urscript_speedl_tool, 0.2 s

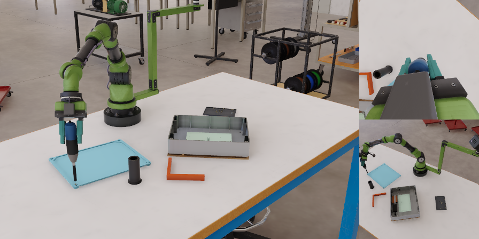R -345 622 1299, 2 89 -46, -100 -1 -8, 42. Camera 803, 0 39 92, 100 0 0

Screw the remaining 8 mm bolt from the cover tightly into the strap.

speedl(in_tool([-0.009, 0.000, 0.020, 0.00, 0.00, 0.00]), a=5)
rq_move(251)
